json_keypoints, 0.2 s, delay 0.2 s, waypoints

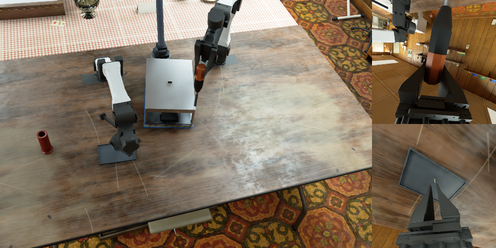R 505 -314 795, -2 -3 -100, -61 79 -1, 13. L 450 24 1090, 76 -55 -34, 58 81 0, 34. Camera 1401 -410 2071, -58 25 -78, 29 95 9
{"right": {"points": [507.1, -310.7, 914.5, 514.9, -327.1, 794.8, 494.9, -301.3, 794.4]}, "left": {"points": [358.7, 89.9, 1130.4, 466.1, 45.9, 1090.0, 434.8, 2.1, 1090.1]}}

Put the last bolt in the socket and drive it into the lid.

{"right": {"points": [505.4, -309.1, 908.5, 512.4, -325.9, 788.7, 493.7, -299.1, 788.3]}, "left": {"points": [358.8, 90.4, 1129.7, 462.8, 41.8, 1089.0, 437.9, 7.0, 1089.2]}}
